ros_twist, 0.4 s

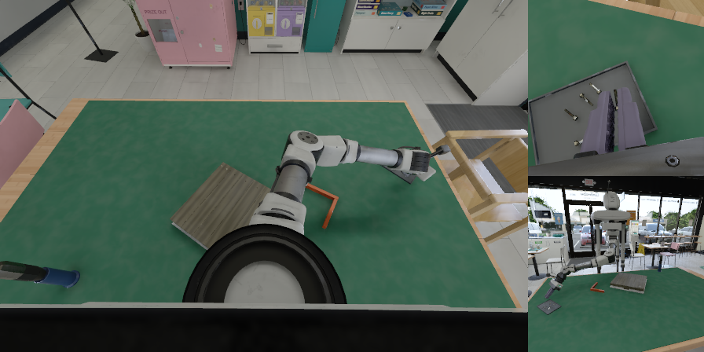R 691 -578 60, 40 -59 -70, -83 -56 0, 6. Base. Camera 239 0 706, 53 0 -85, 1 -100 0

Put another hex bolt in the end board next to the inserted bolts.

twist: {linear: {x: -0.007, y: 0.179, z: 0.062}, angular: {x: 0.31, y: 0.23, z: 0.11}}
gripper: {position: 0.000}
cmd_vel: {linear: {x: 0.000, y: 0.000}, angular: {z: 0.000}}
